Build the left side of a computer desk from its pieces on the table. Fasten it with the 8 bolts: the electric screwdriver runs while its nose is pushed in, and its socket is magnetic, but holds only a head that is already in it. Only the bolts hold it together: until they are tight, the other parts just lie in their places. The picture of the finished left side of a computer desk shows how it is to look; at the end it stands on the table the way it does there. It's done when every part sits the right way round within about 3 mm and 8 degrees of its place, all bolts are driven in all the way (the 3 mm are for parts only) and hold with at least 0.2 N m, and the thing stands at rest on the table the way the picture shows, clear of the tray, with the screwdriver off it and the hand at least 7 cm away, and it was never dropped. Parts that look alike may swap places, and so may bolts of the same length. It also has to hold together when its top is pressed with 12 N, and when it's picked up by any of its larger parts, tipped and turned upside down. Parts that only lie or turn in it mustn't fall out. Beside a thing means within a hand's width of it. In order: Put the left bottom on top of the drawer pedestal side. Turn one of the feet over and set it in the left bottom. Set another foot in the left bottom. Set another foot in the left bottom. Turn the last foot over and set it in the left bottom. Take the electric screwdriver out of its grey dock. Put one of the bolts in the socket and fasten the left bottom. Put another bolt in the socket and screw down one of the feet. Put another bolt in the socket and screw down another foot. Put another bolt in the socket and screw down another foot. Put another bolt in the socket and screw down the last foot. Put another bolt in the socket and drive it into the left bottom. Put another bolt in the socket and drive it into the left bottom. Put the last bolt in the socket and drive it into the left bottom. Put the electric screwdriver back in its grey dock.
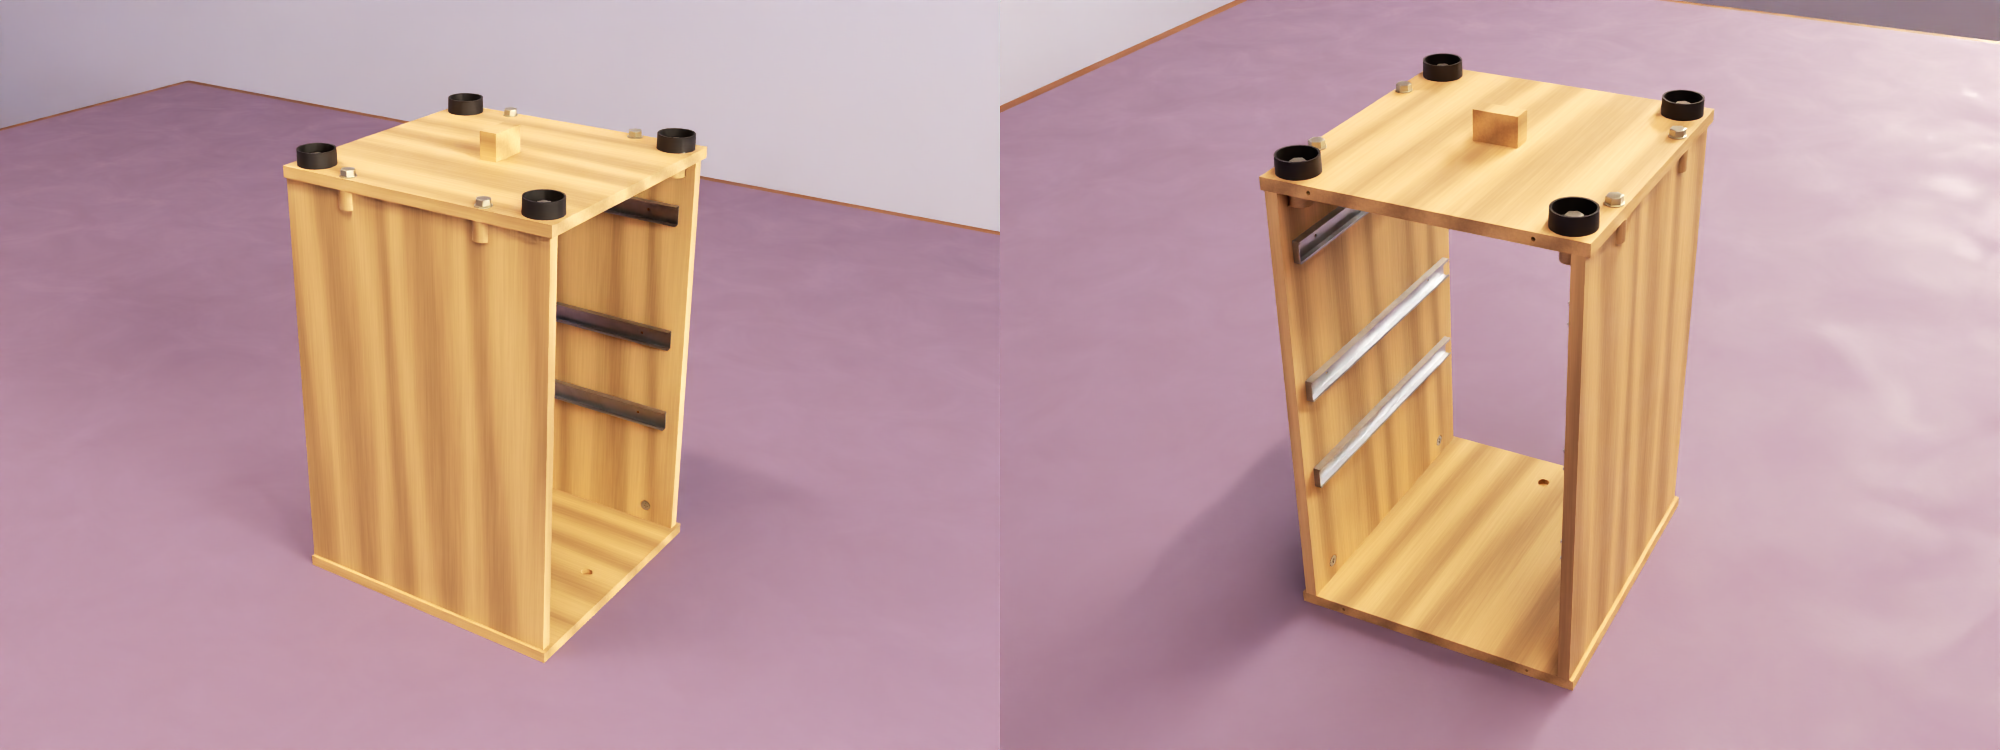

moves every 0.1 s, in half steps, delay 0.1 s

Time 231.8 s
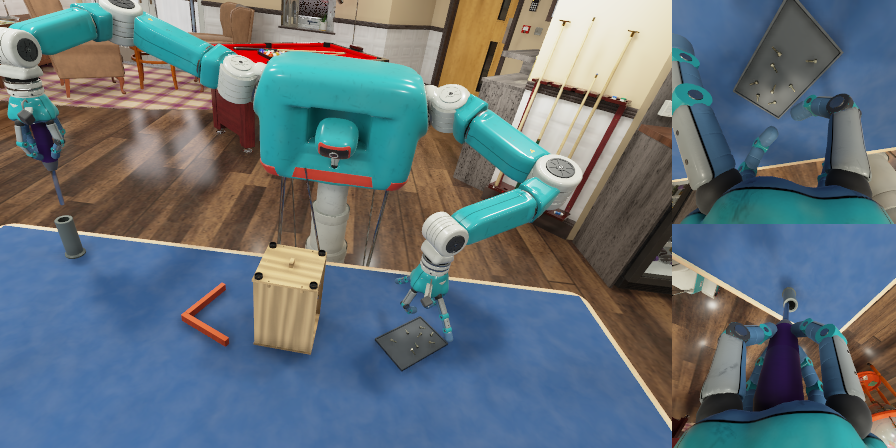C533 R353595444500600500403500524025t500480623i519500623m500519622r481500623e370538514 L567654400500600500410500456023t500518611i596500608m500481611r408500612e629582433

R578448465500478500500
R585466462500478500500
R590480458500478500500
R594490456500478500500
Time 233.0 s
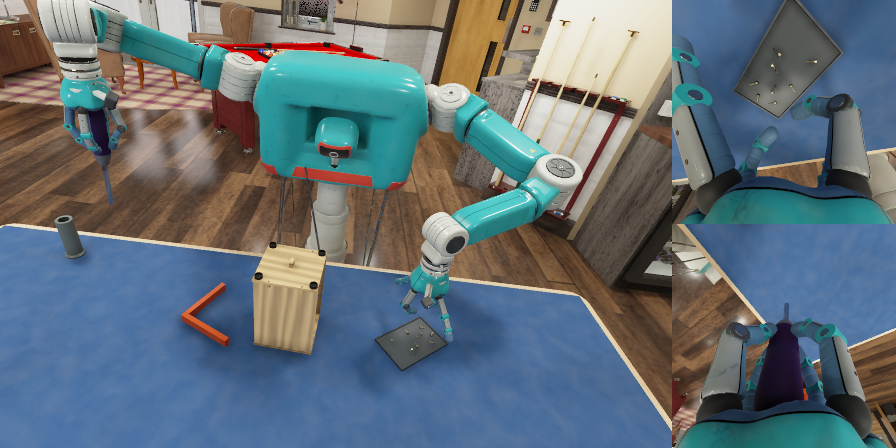C533 R394581424499600500401499485025t500480623i519500623m500519622r481500623e371539491 L567654400500600500410500456023t500518611i596500608m500481611r408500612e629581433

hold
hold
hold
hold
hold
hold
hold
hold
hold
hold
hold
hold
Rt500521487
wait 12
Rr529500484
hold
hold
Rm500472482
hold
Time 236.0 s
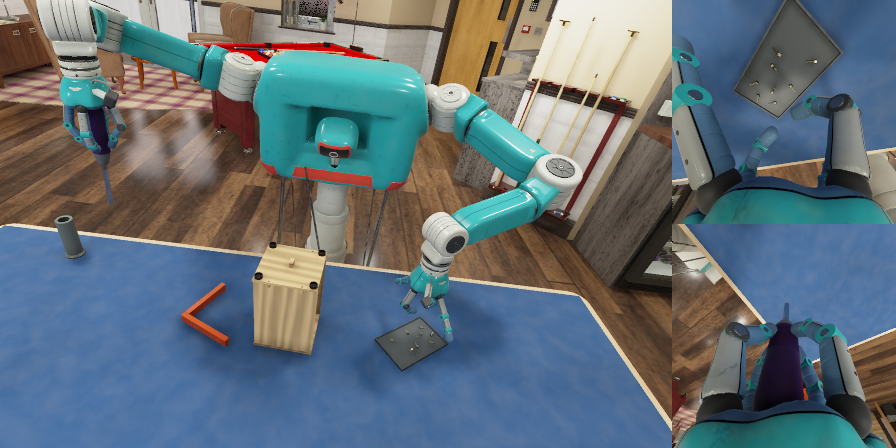C533 R394581424499600500401500485025t500480623i519500624m500519622r481500624e371539491 L567654400500600500410500456023t500518611i596500608m500481611r408500612e629581433

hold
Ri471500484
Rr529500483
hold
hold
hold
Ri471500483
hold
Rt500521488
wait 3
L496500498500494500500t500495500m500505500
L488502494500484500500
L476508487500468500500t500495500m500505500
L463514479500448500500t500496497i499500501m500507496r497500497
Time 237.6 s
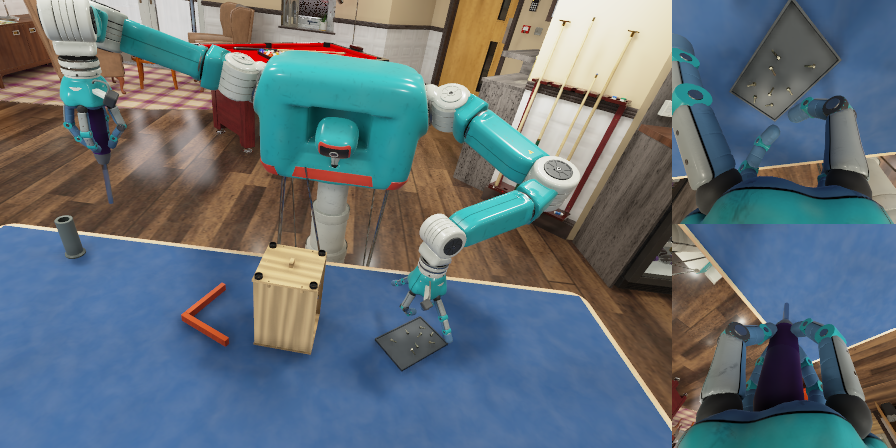C533 R394581424499600500401499485025t500480623i519500624m500519622r481500624e371539491 L565655399500600500415500448016t500514611i596500608m500485611r408500612e627582432

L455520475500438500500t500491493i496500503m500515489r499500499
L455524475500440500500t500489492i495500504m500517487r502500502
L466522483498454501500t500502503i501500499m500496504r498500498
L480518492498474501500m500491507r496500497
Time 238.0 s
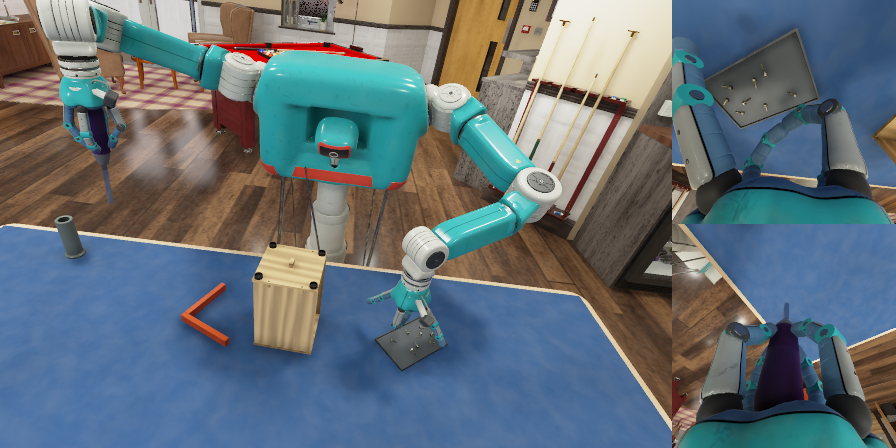C533 R394581424499600500401500485025t500480623i519500624m500519622r481500624e371539491 L555661394500600500447500415000t500507607i593500611m500496605r410500614e616590428

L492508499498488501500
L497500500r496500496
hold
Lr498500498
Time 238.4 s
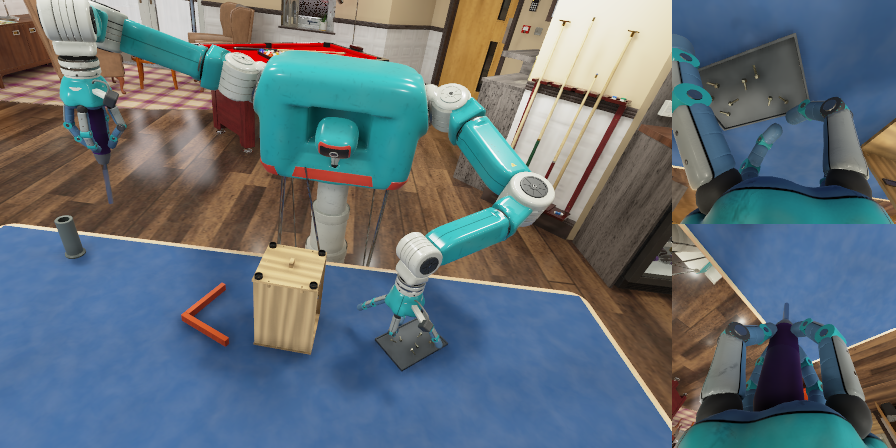C533 R394581424499600500401499485025t500480623i519500624m500519622r481500624e371539491 L554663393500600500451500413011t500512611i596500609m500488611r405500610e615591428

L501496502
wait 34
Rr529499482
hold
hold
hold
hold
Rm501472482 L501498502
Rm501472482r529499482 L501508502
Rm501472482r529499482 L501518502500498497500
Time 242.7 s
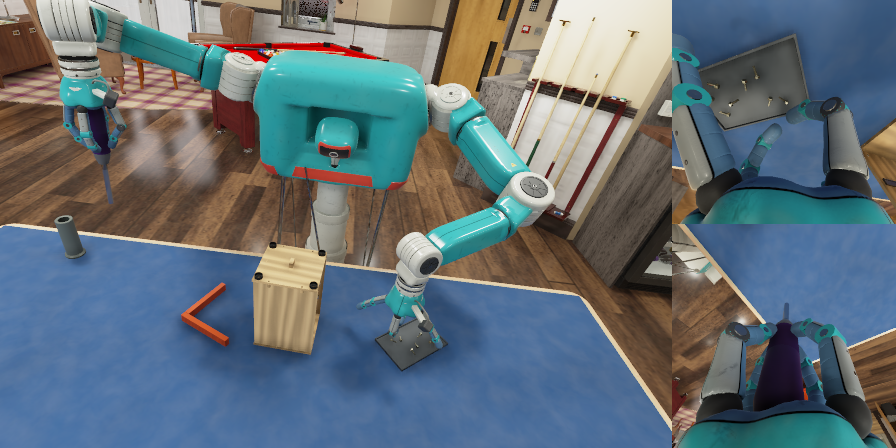C533 R394581424499600500401500485025t500480623i519500624m500519622r481500624e371539491 L554663393500600500451500413011t500512611i596500609m500487611r404500608e615591428

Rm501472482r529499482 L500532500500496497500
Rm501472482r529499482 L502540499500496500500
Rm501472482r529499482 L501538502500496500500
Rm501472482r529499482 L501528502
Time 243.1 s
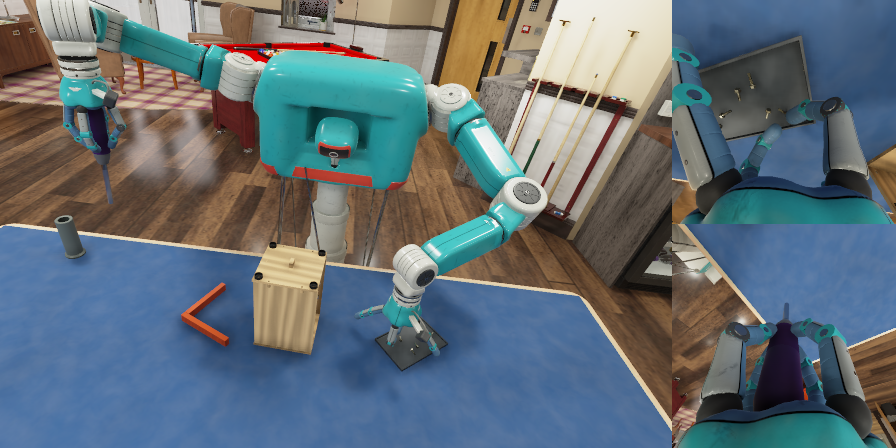C533 R394581424499600500401500485025t500481623i519500624m500519622r481500624e371539491 L554671393501600500453501412011t500512611i596500609m500487611r404500608e613595428

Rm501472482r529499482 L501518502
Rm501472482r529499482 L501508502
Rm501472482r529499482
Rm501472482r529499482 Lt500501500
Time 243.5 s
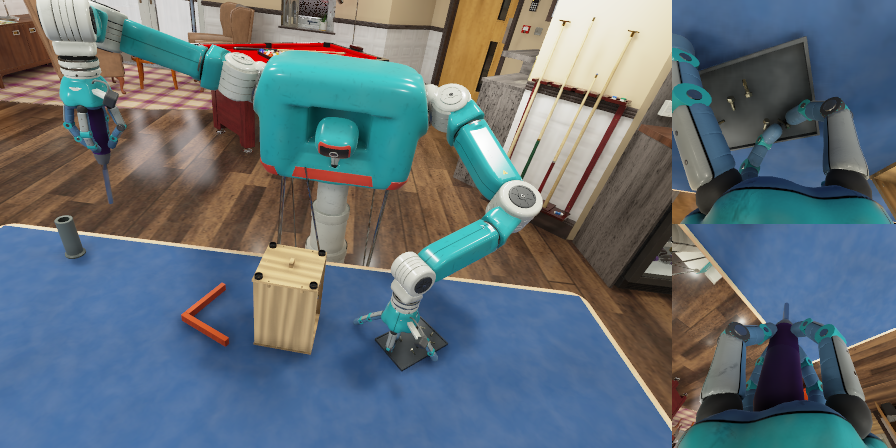C533 R394581424499600500401500485025t500481623i519500624m500519622r481500624e371539491 L554675393501600500454501411011t500512610i596500609m500488611r404500608e612597429

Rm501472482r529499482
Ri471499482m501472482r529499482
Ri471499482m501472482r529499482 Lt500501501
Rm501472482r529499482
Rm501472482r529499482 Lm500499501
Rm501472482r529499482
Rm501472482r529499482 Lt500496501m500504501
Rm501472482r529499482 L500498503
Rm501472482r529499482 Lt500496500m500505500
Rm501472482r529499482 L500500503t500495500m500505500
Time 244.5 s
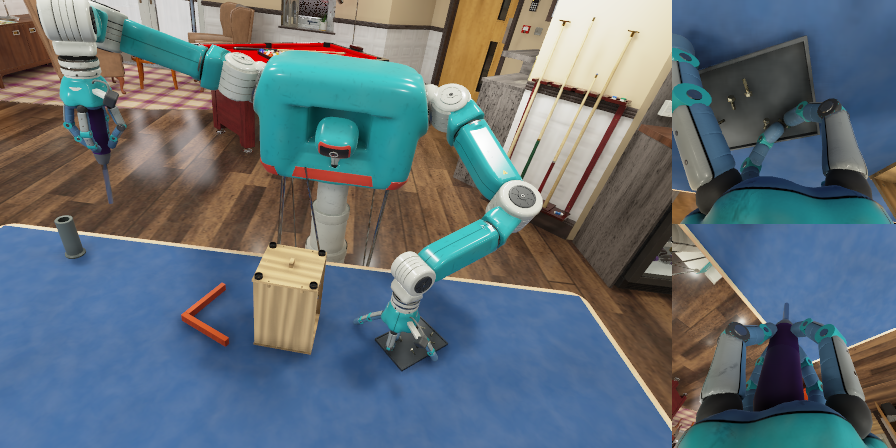C533 R394581424499600500401500485025t500481623i519500624m500519622r481500624e371539491 L554674393501600500454501411005t500509611i596500609m500491611r404500608e612597429

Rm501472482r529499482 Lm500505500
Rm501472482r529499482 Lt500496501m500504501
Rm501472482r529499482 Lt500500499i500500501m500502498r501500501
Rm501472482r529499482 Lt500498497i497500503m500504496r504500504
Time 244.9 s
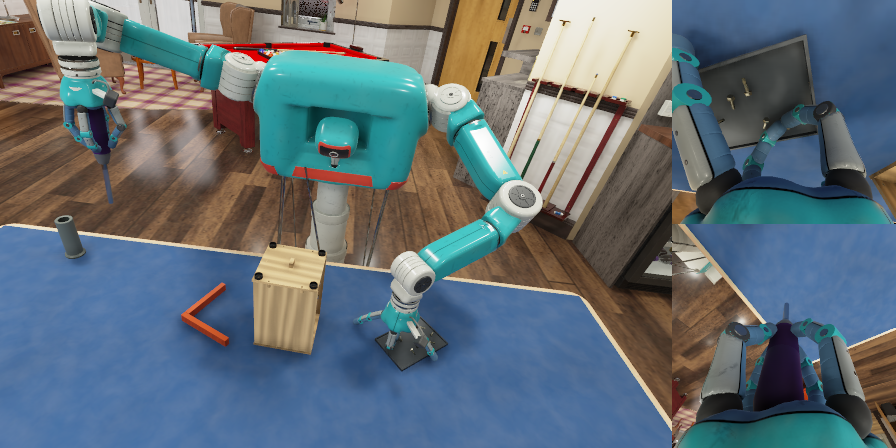C533 R394580424499600500401500485025t500481623i519500624m500519622r481500624e371539491 L554674393501600500454500411000t500505611i596500609m500494612r404500608e612597429

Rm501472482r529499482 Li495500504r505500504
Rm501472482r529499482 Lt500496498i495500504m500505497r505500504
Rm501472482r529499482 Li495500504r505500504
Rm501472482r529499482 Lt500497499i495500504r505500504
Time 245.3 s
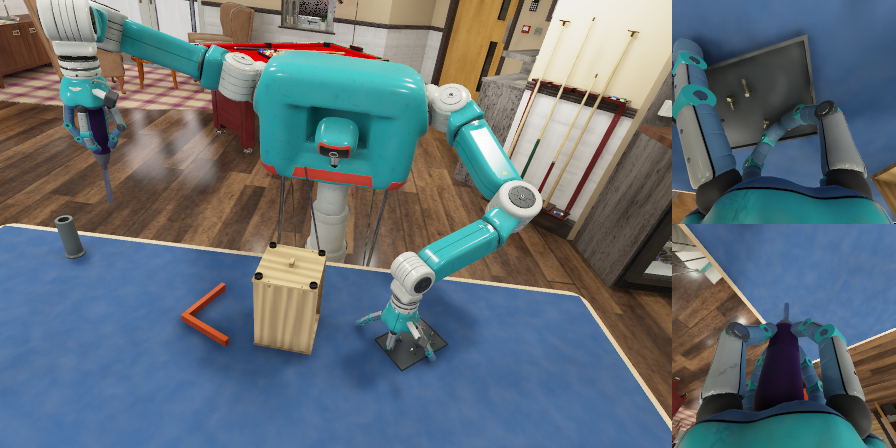C533 R394581424499600500401500485025t500481623i519500624m500519622r481500624e371539491 L554675393501600500454501411000t500506610i591500612m500494610r409500612e612597429

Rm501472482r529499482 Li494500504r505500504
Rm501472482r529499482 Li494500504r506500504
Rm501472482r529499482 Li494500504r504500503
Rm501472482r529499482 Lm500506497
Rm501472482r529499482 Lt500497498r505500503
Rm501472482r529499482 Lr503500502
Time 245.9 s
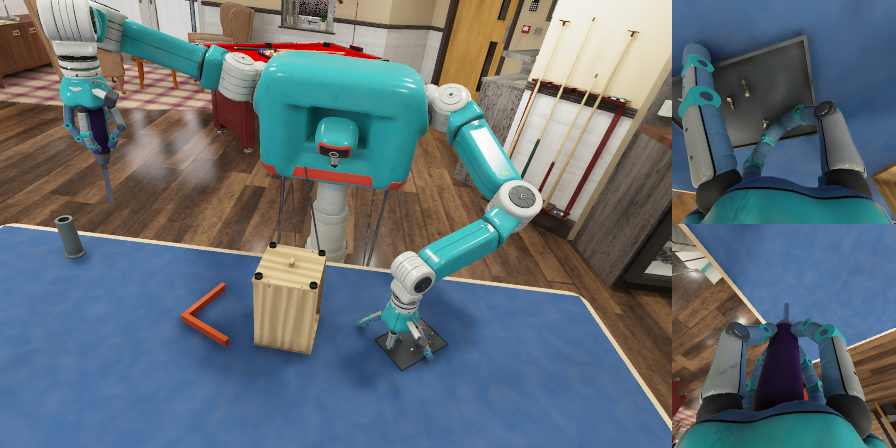C533 R394581424499600500401500485025t500481623i519500624m500519622r481500624e371539491 L554675393501600500454501411000t500505611i588500615m500494611r411500614e612597429

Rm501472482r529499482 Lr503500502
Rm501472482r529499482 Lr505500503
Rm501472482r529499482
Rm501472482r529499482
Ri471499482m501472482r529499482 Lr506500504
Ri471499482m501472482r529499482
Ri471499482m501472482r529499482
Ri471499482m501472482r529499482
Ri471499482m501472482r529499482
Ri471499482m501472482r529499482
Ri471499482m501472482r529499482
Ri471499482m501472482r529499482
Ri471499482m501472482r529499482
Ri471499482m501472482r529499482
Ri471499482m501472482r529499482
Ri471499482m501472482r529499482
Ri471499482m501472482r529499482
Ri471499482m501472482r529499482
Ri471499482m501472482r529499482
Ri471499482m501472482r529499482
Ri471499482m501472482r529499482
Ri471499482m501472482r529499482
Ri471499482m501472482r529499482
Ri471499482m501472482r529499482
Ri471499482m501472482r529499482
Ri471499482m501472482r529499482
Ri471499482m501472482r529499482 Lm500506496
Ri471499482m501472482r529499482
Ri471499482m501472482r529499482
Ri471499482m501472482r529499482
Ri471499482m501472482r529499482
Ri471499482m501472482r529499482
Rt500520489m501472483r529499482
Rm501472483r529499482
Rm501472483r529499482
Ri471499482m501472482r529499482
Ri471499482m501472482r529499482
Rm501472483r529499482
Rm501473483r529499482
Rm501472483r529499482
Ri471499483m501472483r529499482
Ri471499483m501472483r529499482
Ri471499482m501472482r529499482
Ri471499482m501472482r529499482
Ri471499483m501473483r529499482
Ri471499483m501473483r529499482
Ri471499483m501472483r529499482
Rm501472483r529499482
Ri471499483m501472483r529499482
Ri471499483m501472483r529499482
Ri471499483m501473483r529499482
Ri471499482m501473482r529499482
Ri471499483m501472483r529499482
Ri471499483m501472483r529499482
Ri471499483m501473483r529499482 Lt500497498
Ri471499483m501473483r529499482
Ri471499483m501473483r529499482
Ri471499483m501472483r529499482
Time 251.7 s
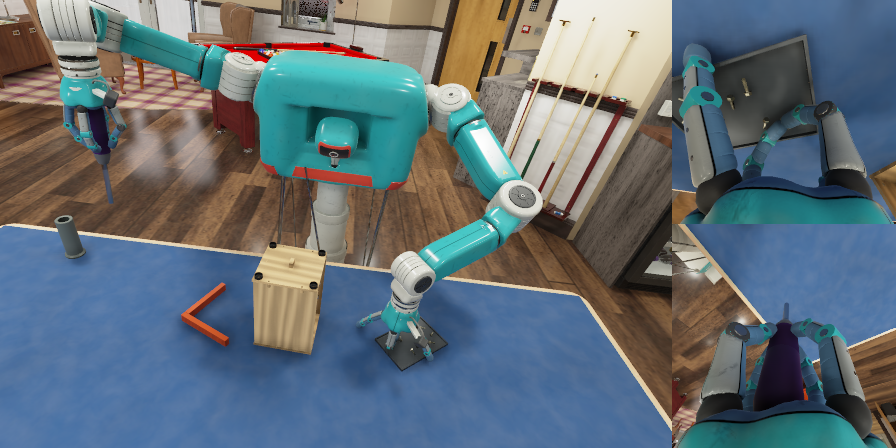C533 R394581424499600500401500485025t500480623i519500624m500519622r481500624e371539491 L554674393501600500454500411000t500506611i588500615m500494611r412500615e612597429

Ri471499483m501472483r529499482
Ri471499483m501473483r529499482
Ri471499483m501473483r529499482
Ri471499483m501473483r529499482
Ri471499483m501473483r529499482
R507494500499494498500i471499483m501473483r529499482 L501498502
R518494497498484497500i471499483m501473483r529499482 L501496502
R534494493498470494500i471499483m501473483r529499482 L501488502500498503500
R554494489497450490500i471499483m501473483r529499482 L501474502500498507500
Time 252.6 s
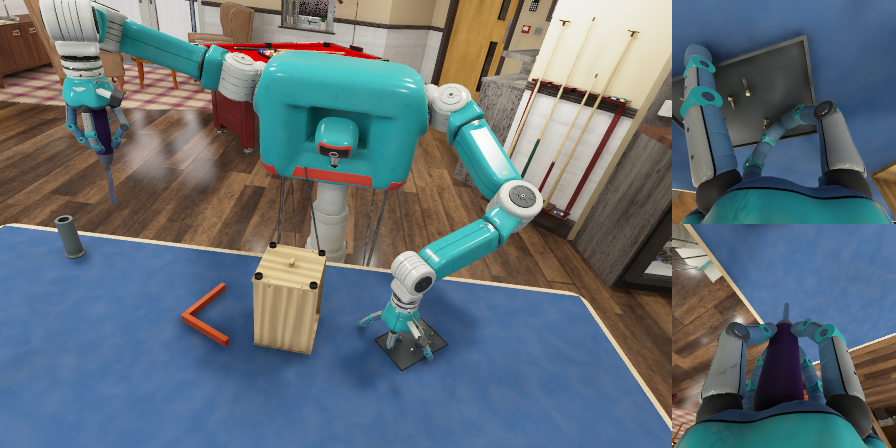C533 R397580423502600499404502473025t500480623i519500624m500519622r481500624e371539490 L554674393500600500454500411000t500506611i586500616m500495611r415500617e612597429

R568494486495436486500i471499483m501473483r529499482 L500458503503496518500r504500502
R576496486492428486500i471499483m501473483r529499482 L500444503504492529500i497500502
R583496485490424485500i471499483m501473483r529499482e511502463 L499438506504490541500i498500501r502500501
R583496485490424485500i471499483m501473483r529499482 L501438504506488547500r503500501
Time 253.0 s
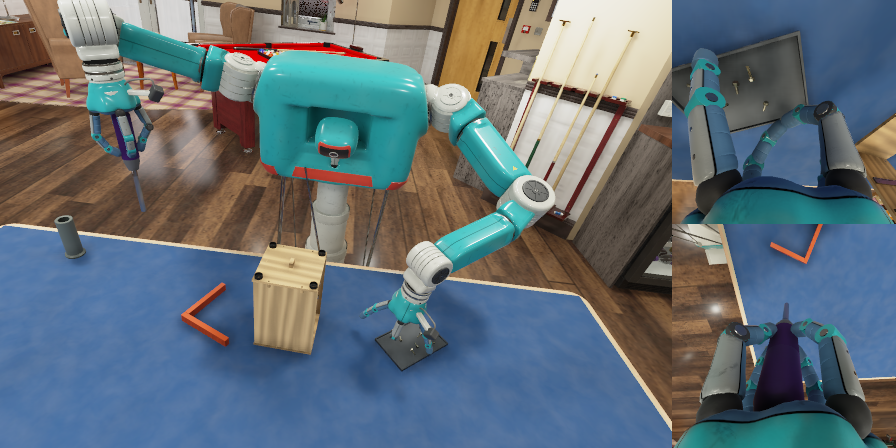C533 R414581420513599498431508428025t500480623i519500624m500519622r481500624e372541483 L553663394480598502460494409000t500506611i583500619m500495611r419500619e622594433

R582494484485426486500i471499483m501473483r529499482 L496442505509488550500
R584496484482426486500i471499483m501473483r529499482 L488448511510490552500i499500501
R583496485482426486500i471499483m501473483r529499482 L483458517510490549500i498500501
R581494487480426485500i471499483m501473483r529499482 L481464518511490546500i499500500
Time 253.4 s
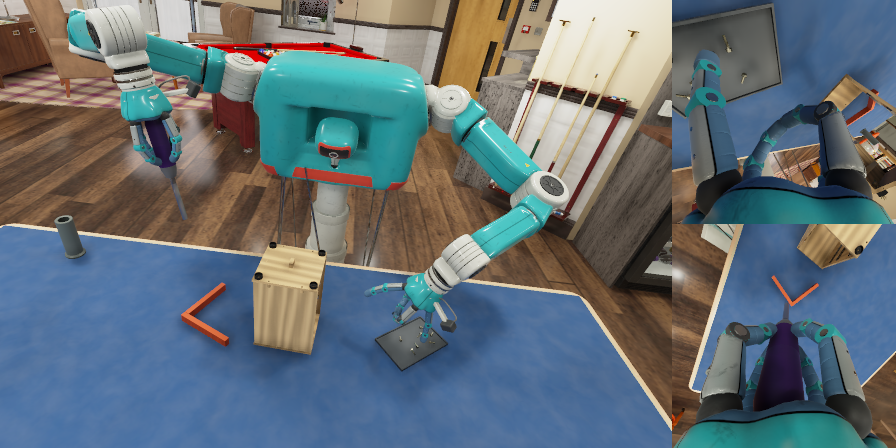C533 R432581416524597498481502402025t500480623i519500624m500519622r481500624e375543473 L550653396445583505471487405000t500506611i581500619m500495611r421500620e632595441

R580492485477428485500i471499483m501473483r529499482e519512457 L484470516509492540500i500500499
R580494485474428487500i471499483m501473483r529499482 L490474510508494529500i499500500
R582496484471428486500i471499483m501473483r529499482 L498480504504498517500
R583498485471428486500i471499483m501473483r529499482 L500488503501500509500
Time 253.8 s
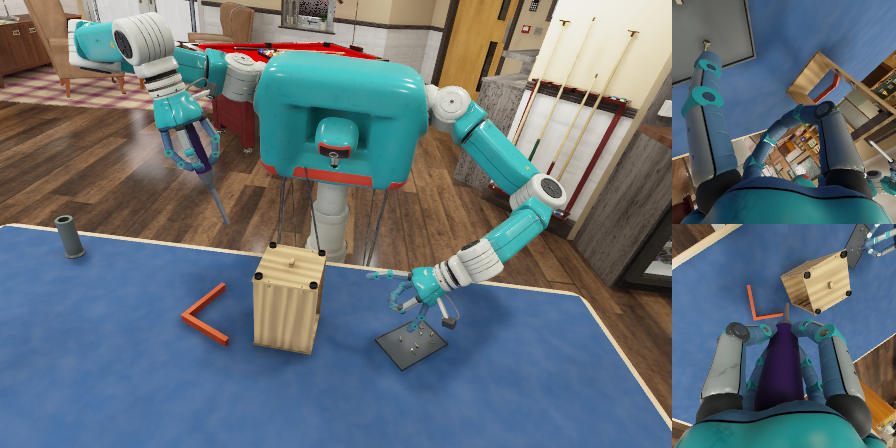C533 R450580412536593496534483407025t500480623i519500624m500519622r481500624e380547463 L547647398428569507478487403000t500506611i580500620m500495611r421500620e635599447

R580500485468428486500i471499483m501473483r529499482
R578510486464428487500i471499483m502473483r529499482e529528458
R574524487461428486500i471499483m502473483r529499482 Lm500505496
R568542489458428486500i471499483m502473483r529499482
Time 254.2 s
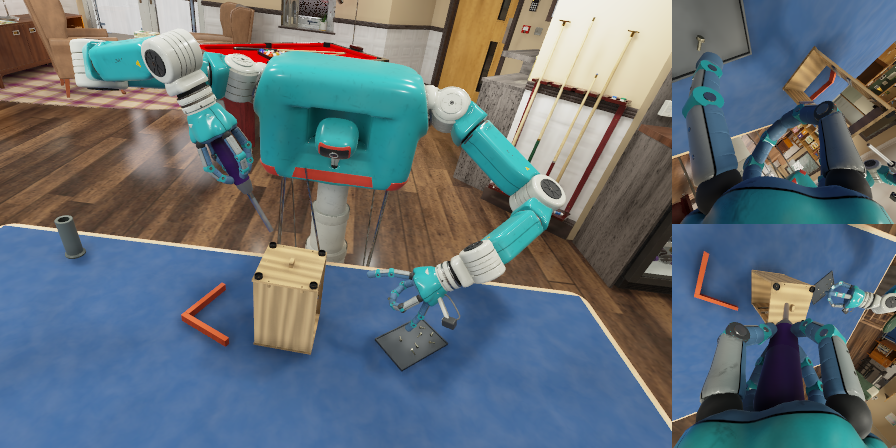C533 R467584408548588496572458445025t500480623i519500624m500519622r481500624e386554453 L547647398427568507478487403000t500506611i579500620m500495611r421500620e635600447

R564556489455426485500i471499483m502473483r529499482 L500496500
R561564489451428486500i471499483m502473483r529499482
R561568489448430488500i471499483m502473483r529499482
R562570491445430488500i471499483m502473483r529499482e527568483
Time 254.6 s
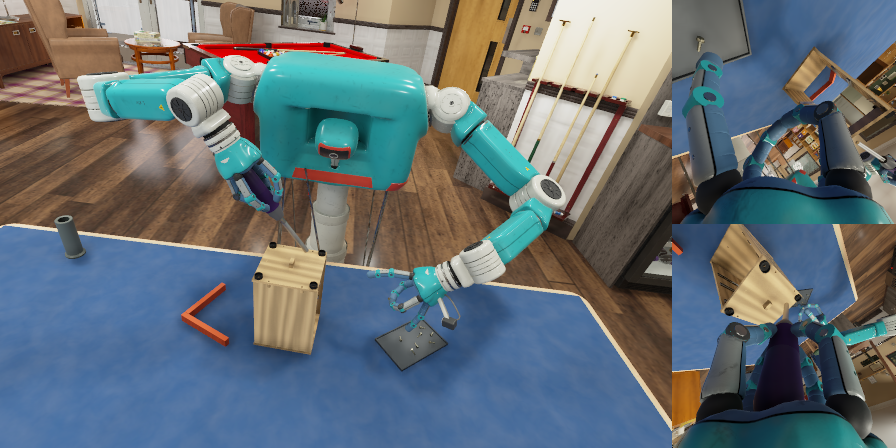C533 R480596406558581495581442498025t500480623i519500624m500519622r481500624e390565449 L547647398427568507478487403000t500506611i579500620m500495611r421500620e635600447

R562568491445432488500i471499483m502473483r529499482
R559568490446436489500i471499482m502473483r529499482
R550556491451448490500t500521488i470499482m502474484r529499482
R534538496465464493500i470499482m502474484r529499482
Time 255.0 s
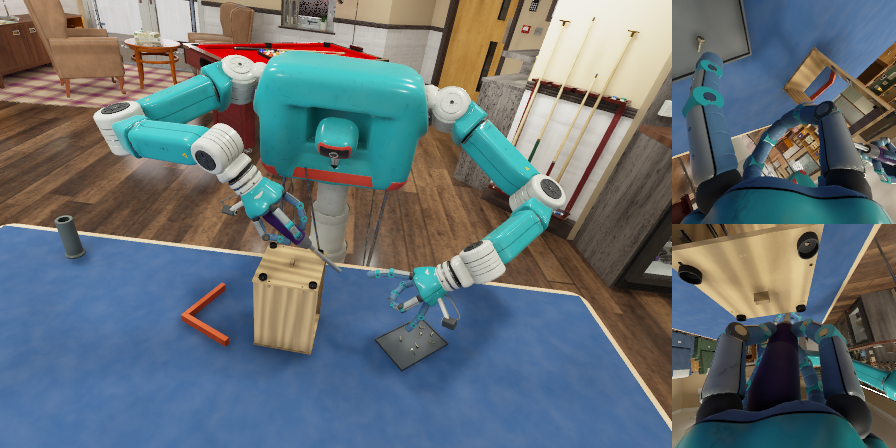C533 R495613403569572494559449562025t500480623i519500624m500519622r481500623e398583445 L547647398427568507478487403000t500506611i579500620m500495611r421500620e635600447

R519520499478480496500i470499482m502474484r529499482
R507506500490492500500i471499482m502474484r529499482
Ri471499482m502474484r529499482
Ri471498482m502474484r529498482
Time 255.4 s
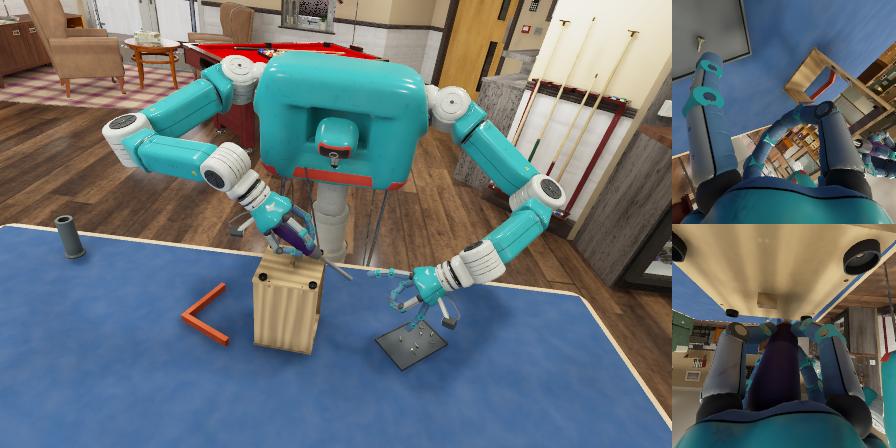C533 R497616402571570494552454572025t500480623i519500624m500519622r481500623e400587445 L547647398427568507478487403000t500506611i579500620m500495611r421500620e635600447

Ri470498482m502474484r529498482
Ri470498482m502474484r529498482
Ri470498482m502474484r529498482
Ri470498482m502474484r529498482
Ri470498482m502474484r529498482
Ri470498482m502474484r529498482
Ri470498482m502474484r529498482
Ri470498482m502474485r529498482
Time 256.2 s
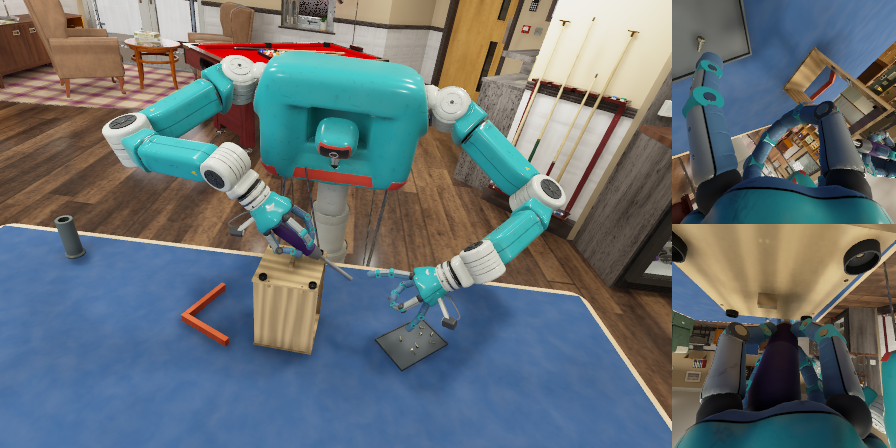C533 R497616402571570494552454572025t500480623i519500624m500519622r481500623e400587445 L547647398427568507478487403000t500506611i579500620m500495611r421500620e635600447

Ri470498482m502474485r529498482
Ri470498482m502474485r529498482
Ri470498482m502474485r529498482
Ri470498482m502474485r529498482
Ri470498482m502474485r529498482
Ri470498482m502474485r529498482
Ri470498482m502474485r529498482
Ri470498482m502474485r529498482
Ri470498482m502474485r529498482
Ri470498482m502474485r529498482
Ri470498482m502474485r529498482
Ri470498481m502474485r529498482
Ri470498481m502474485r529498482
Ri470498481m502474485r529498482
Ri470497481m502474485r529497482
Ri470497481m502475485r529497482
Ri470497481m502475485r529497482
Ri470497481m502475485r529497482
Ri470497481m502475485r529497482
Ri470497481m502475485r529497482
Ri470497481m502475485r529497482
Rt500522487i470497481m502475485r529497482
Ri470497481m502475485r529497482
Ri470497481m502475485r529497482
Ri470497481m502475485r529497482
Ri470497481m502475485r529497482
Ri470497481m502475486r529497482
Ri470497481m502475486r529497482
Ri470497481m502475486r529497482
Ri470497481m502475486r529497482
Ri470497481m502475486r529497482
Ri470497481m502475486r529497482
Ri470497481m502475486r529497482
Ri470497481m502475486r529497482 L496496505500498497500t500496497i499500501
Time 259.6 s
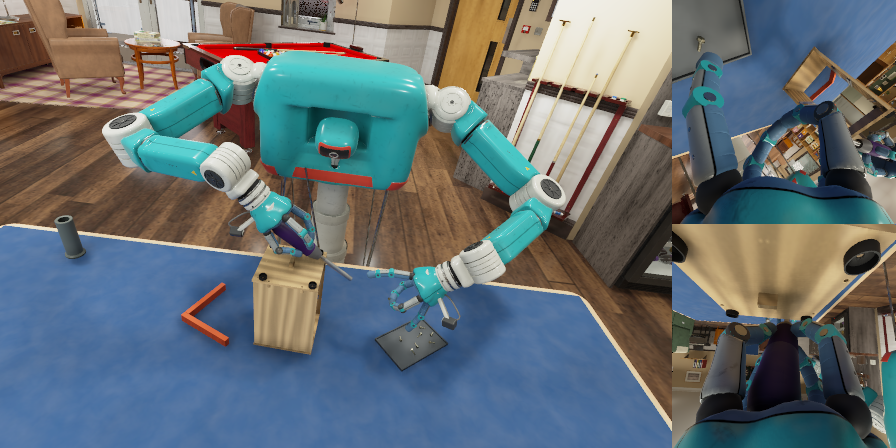C533 R497616402571570494552454572025t500480623i519500624m500519622r481500623e400587445 L547647398427568507478487403000t500506611i579500620m500495611r421500620e635600447

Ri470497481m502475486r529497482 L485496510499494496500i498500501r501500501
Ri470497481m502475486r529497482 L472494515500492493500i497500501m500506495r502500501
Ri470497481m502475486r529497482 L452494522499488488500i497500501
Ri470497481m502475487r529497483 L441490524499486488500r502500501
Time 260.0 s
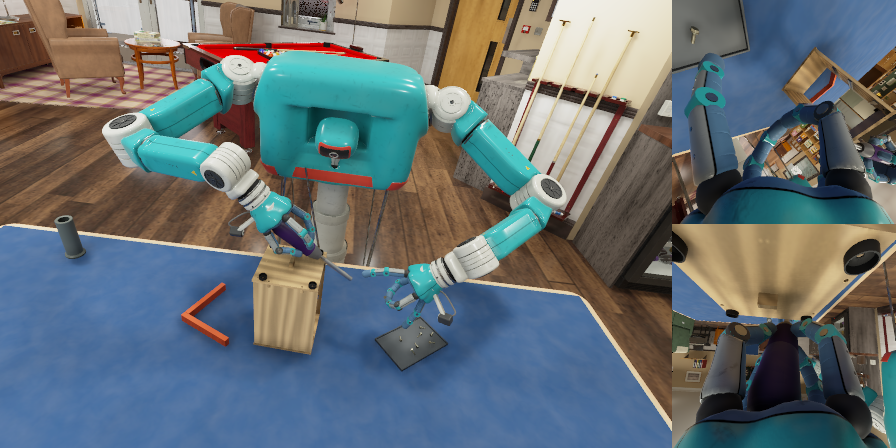C533 R497616402571570494552454572025t500480623i519500624m500519622r481500623e400587445 L543647400430571504482488402000t500505611i577500621m500495611r422500621e634598445

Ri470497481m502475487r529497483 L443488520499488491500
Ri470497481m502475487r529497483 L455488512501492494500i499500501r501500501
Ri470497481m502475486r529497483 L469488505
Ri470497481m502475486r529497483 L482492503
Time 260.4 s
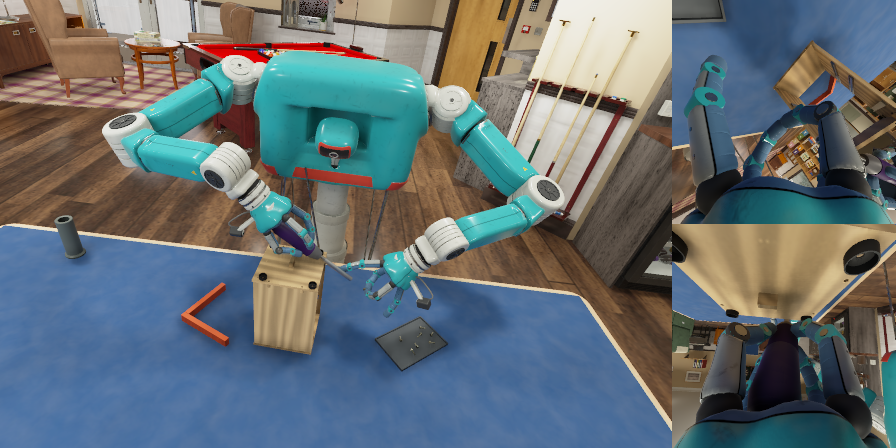C533 R497616402571570494552454572025t500480623i519500624m500519622r481500623e400587445 L533646403434575498489488401000t500505611i576500621m500495611r424500621e630598441

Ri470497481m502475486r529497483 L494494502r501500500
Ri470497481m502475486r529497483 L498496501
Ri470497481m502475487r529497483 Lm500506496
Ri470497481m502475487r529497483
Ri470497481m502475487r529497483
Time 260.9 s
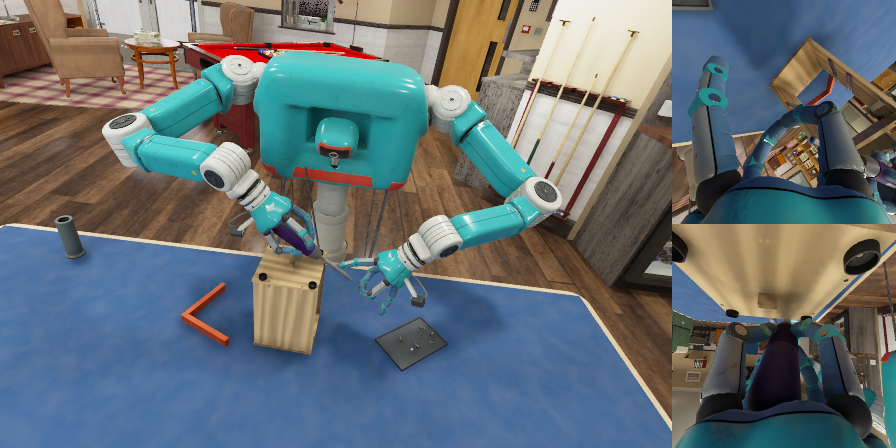C533 R497616402571570494552454572025t500480623i519500624m500519622r481500623e400587445 L531645403434575499489489401000t500506611i575500622m500495611r425500622e628598440

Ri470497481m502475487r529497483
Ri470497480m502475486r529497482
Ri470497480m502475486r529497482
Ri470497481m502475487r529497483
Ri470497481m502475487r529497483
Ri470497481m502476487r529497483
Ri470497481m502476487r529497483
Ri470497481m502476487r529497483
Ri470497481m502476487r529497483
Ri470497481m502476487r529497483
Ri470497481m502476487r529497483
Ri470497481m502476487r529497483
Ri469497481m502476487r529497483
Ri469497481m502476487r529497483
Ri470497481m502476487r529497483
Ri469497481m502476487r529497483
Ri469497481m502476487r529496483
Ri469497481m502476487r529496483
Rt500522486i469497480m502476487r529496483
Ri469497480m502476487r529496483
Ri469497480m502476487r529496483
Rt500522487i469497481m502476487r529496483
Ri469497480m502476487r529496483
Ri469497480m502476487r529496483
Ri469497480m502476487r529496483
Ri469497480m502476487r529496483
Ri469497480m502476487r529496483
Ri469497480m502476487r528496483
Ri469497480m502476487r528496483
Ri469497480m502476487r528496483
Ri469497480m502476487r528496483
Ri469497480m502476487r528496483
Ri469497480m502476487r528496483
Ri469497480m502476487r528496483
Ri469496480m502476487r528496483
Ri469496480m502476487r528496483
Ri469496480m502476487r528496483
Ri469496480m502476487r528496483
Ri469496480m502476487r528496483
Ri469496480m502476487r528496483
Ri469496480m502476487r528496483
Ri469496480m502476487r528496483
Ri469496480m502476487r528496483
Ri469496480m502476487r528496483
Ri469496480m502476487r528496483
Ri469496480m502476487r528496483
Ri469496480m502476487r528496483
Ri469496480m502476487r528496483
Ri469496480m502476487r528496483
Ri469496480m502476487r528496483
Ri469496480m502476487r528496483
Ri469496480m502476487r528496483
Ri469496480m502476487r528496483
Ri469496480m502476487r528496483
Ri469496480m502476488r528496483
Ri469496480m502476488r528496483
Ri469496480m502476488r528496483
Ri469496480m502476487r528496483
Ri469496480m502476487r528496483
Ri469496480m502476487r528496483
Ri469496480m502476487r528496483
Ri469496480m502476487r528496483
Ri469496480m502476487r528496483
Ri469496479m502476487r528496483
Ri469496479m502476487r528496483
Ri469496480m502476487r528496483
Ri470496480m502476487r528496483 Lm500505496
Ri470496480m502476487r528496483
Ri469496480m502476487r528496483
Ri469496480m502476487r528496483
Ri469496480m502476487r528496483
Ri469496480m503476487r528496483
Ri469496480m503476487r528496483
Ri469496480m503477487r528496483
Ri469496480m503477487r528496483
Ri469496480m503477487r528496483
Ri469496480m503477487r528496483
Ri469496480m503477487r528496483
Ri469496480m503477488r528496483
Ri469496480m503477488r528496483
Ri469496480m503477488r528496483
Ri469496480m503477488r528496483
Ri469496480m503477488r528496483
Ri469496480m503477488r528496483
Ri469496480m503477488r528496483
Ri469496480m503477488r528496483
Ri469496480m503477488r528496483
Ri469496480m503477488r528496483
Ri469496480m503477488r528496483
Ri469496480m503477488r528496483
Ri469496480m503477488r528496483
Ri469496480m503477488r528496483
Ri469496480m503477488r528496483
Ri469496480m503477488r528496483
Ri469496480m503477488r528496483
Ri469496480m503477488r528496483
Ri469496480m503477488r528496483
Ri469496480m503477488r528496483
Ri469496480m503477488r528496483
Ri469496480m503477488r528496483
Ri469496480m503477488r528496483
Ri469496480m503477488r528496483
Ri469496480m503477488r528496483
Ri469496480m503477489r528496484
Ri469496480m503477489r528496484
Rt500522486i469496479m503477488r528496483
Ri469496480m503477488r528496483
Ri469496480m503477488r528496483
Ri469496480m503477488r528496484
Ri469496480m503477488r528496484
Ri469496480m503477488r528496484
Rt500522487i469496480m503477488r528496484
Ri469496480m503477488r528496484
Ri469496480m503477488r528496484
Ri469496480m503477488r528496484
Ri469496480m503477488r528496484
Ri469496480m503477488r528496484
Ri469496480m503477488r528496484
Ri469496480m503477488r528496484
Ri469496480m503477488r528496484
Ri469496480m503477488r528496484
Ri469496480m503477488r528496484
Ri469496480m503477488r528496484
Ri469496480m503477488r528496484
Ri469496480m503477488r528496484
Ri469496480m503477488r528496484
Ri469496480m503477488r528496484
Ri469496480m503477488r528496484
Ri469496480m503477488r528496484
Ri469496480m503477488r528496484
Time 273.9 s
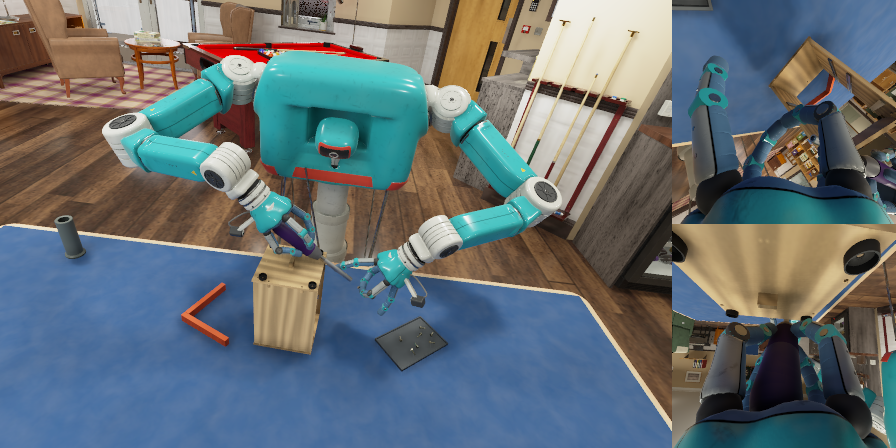C533 R497616402571570494552454572025t500480623i519500624m500519622r481500623e400587445 L531645403434575499489489401000t500505611i575500622m500495611r425500622e628598440

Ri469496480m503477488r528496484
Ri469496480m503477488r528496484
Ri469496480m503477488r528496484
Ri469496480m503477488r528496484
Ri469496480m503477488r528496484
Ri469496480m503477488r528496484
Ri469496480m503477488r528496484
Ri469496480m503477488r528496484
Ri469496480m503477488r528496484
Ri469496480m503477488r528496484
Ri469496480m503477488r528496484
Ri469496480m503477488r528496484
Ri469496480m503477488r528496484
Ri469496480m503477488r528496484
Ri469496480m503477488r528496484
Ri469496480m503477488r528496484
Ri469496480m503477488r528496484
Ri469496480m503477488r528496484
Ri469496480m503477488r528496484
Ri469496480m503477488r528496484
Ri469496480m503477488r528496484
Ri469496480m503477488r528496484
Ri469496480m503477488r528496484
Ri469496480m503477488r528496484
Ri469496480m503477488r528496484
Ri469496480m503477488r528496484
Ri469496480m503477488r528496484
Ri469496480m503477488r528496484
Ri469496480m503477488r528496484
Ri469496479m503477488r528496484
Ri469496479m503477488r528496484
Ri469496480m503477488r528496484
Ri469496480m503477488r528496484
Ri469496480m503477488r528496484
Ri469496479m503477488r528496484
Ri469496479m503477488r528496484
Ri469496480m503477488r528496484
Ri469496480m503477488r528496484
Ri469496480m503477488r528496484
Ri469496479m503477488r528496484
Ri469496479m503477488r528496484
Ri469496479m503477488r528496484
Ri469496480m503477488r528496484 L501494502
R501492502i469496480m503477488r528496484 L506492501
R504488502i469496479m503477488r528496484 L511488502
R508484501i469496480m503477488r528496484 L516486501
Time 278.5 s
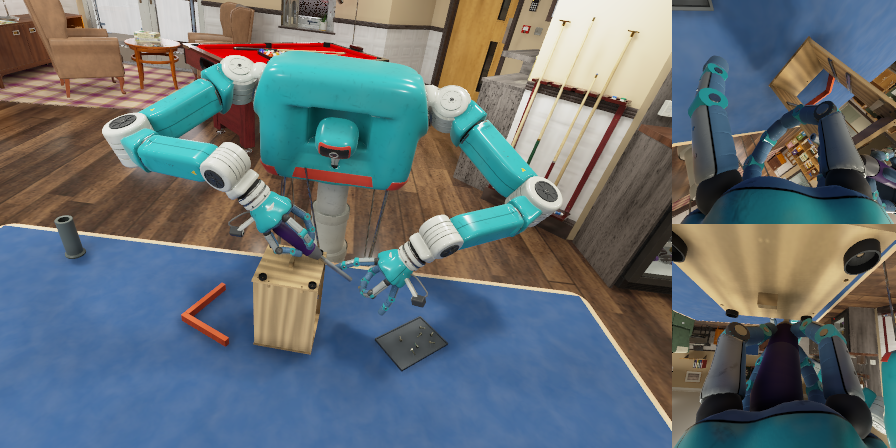C533 R497615402571570494552454572025t500481623i519500624m500519623r481500623e400586445 L531644403434575499489489401000t500505611i575500622m500495611r425500622e629598440

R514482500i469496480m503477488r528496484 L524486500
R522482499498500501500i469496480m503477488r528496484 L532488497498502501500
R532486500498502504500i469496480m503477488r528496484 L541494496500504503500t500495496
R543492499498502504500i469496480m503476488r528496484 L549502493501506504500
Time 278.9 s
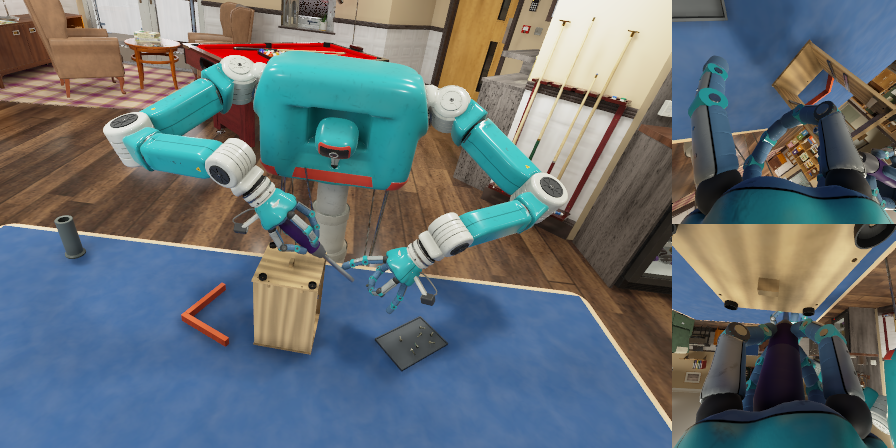C533 R501613402570571494552455572025t500481623i519500624m500519623r481500624e403585442 L537642402434575499488488401000t500505611i575500622m500495611r425500622e634596443

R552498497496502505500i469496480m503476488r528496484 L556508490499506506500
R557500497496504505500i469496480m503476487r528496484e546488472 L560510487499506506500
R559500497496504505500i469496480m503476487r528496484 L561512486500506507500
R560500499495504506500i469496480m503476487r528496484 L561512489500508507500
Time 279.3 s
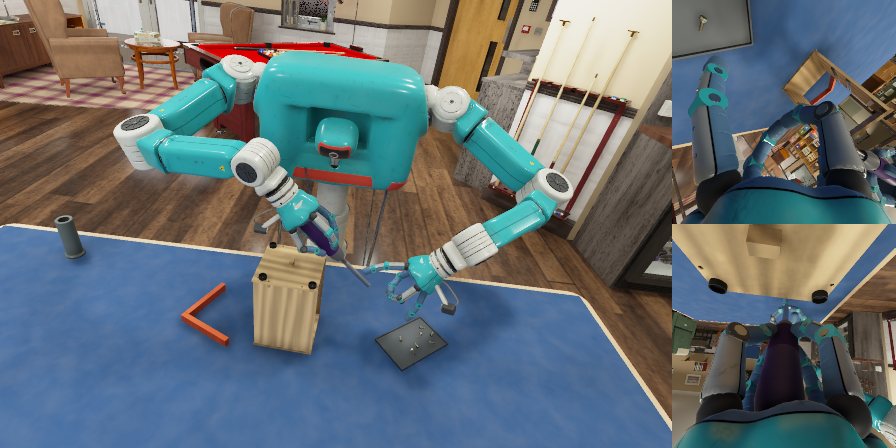C533 R511613401567573491555458572025t500481623i519500624m500519623r481500624e411583438 L548644400431572501485488402000t500505611i575500622m500495611r425500622e638595447

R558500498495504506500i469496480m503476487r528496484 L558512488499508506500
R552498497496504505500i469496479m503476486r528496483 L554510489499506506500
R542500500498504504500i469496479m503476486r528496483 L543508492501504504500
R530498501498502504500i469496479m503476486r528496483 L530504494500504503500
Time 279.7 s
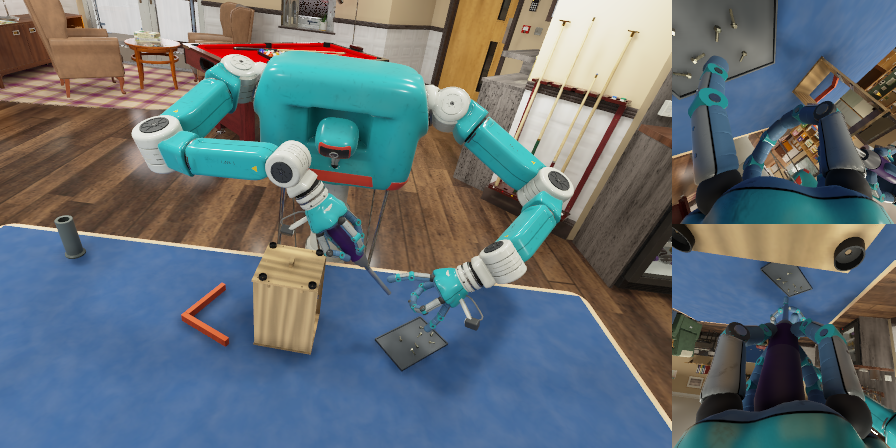C533 R524615400563576487560463571025t500481623i519500623m500519623r481500624e424582432 L561648397427568505480487403000t500505611i575500622m500495611r425500622e641597452

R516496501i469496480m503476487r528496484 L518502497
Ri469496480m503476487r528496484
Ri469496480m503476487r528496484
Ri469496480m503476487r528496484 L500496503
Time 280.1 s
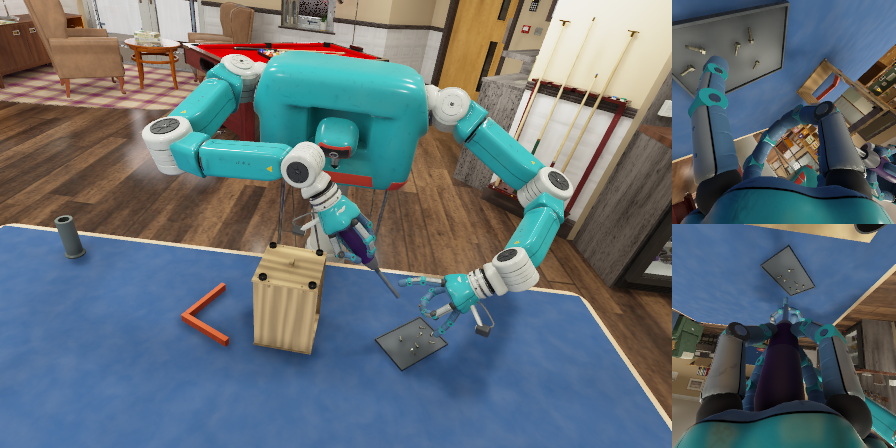C533 R528615399562577486560464571025t500481623i519500623m500519623r481500624e427581431 L565649396427568507479487403000t500505611i575500622m500495611r425500622e641597453

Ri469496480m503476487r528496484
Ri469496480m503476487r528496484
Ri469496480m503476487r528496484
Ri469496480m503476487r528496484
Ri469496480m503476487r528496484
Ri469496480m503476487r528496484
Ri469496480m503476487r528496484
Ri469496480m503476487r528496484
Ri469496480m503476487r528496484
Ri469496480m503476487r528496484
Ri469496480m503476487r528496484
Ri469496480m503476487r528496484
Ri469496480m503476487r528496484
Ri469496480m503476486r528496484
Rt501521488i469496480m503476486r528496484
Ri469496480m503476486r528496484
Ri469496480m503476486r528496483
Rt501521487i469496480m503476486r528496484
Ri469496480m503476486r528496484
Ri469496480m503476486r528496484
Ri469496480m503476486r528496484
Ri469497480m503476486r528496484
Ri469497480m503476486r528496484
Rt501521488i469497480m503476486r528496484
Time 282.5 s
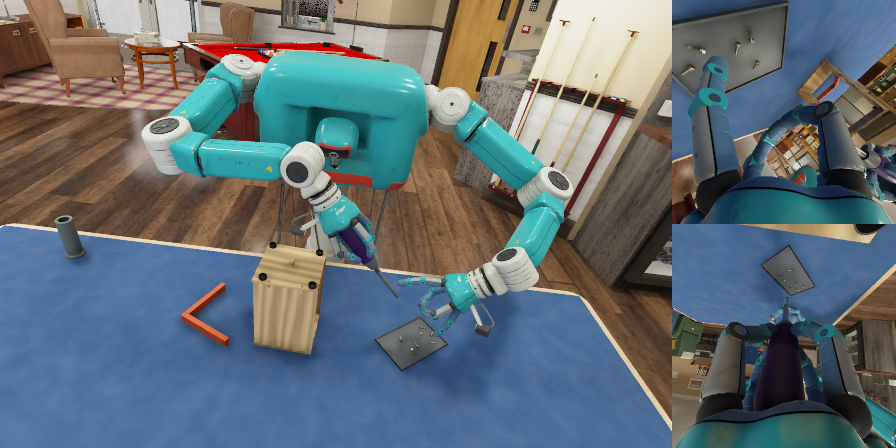C533 R527615399562577486560464571025t500481623i519500623m500519623r481500624e426581431 L565649396427568507479487403000t500505611i575500622m500495611r425500622e641597453

Ri469497480m503476486r528496484
Ri469497480m503475486r528496484
Ri469497480m503475486r528496484
Ri469497480m503475486r528496484
Ri469497480m503475486r528496484
Ri469497480m503475486r528496484
Ri469497480m503475486r528496484
Ri469497480m503475486r528496484
Ri469497480m503475486r528496484
Ri469497480m503475486r528496484
Ri469497480m503475486r528496484
Ri469497480m503475486r528496484
Ri469497480m503475486r528496484
Ri469497480m503475485r528496483
Ri469497480m503475485r528496483
Ri469497480m503475485r528496483
Ri469497480m503475485r528496483
Ri469497480m503475485r528496483 Lm500505497
Ri469497480m503475485r528496483
Ri469497480m503475485r528496483
Ri469497480m503475485r528496483
Ri469497480m503475485r528496483
Ri469497480m503475485r528496483
Ri469497480m503475485r528496483
Ri469497480m503475485r528496483
Ri469497480m503475485r528496483
Ri469497480m503475485r528496483
Ri469497480m503475485r528496483
Ri469497480m503475485r528496483
Ri469497480m503475485r528496483
Ri469497480m503475485r528496483
Ri469497480m503475485r528496483
Ri469497480m503475485r528496483
Ri469497480m503475485r528496483
Rt501520488i469497480m503475485r528496483
Ri469497480m503475485r528496484
Ri469497480m503475485r528496484
Ri469497480m503475485r528496483
Ri469497480m503475485r528496483
Ri469497480m503475485r528496483
Ri469497480m503475485r528496483
Ri469497480m503475485r528496484
Ri469497480m503475485r528496484
Ri469497480m503475485r528496484
Ri469497480m503475485r528496484
Ri469497480m503475485r528496484
Ri469497480m503475485r528496484
Ri469497480m503475485r528496484
Ri469497480m503475485r528496484
Ri469497480m503475485r528496484
Ri469497480m503475485r528496484
Ri469497480m503475484r528496483
Ri469497480m503475484r528496483
Rt501520489i469497480m503475485r528496484
Ri469497480m503475485r528496484
Ri469497480m503475485r528496483
Ri469497480m503475485r528496483 L498496501
Ri469497480m503475485r528496483 L492500496501504504500
Ri469497480m503475485r528496483 L481502491502508506500
Ri469497480m503475485r528496483 L469498490500510507500
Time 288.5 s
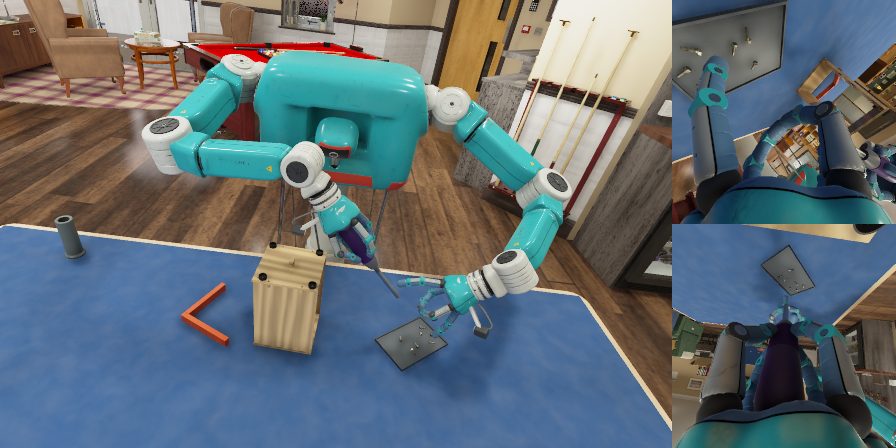C533 R527615399562577486560464571025t500480623i519500623m500519623r481500624e426581431 L563649395425566509476487404000t500505611i575500622m500495611r425500622e639599451

Ri469497480m503475485r528496483 L462496495502510506500
Ri469497480m503475485r528496484 L468492500
Ri469497480m503475485r528496484 L478492503
Ri469497480m503475485r528496484 L490492503
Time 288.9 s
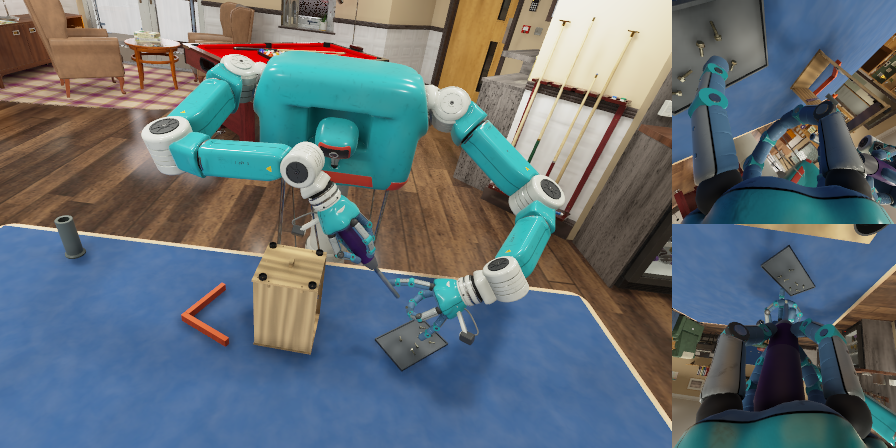C533 R527615399562577486560464571025t500480623i519500623m500519623r481500624e426581431 L557649394424564513472487405000t500505611i575500622m500495611r425500622e635600448

Ri469497480m503475485r528496484 L497494502498500501500
Rt501520489i469497480m503475485r528496484
Ri469497480m503475485r528496484
Ri469497480m503475485r528496483
Ri469497480m503475485r528496483
Ri469497480m503475485r528496483
Ri469497480m503475485r528496484
Ri469497480m503475485r528496484
